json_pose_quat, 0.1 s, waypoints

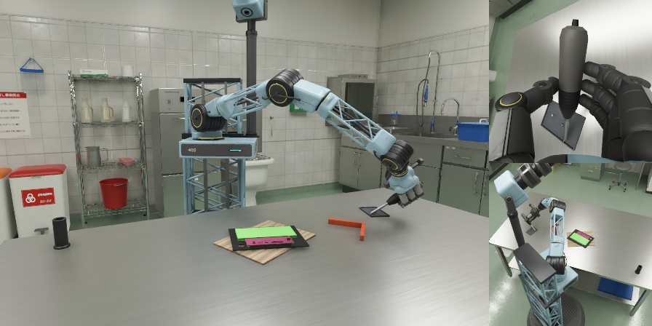R 325 844 92, -66 37 -66, 75 43 -50, 31, tips 0 -28 175, 30 26 177, 0 26 177, -30 25 177. Base. Camera 1651 323 444, -98 -9 -17, -9 100 0
{"arm": {"position": [0.325, 0.844, 0.092], "rotation": [0.410, -0.530, -0.741, 0.046], "gripper": 0.031, "thumb": [0.000, -0.028, 0.175], "index": [0.030, 0.026, 0.177], "middle": [0.000, 0.026, 0.177], "ring": [-0.030, 0.025, 0.177]}, "base": [0.000, 0.000, 0.000]}

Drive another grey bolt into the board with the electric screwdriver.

{"arm": {"position": [0.324, 0.843, 0.094], "rotation": [0.378, -0.552, -0.743, 0.004], "gripper": 0.016, "thumb": [0.000, 0.001, 0.163], "index": [0.030, 0.012, 0.173], "middle": [0.000, 0.011, 0.173], "ring": [-0.030, 0.009, 0.172]}}
